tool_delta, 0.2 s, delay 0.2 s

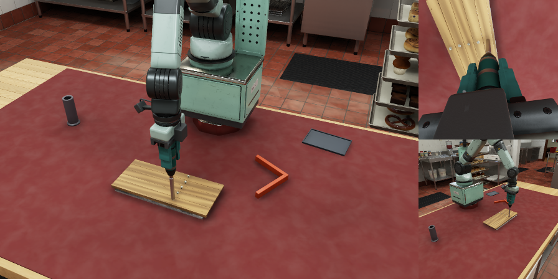R -105 642 801, -1 100 1, -40 0 -91, 32. Camera 811, 0 59 81, 100 1 0

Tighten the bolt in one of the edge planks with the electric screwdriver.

R500500505500501500468
